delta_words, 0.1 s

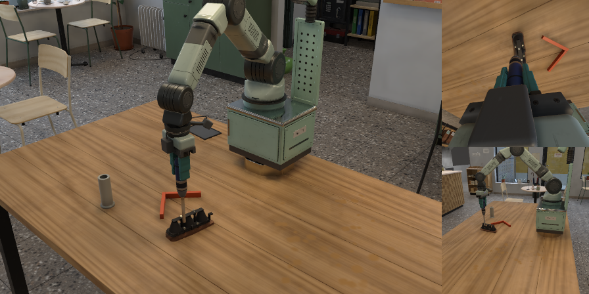R -122 664 1173, 1 100 0, -59 0 81, 31. Camera 883, -1 45 89, 100 1 0

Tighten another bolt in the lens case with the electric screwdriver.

R right 1 down 15 near 1 close 31
